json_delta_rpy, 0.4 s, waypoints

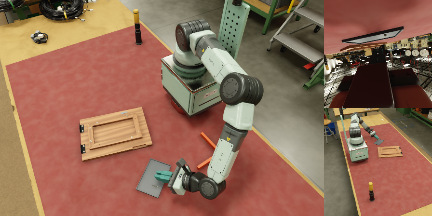R 358 293 814, 50 -74 -46, 83 56 1, 6. Camera 551 655 1690, -33 -57 -76, -86 51 -1

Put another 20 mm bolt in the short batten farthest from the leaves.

{"arm": {"position": {"x": -22.8, "y": -111.1, "z": 16.7}, "rotation": {"roll": 22.8, "pitch": 14.4, "yaw": -2.0}, "grip": 0.00}}
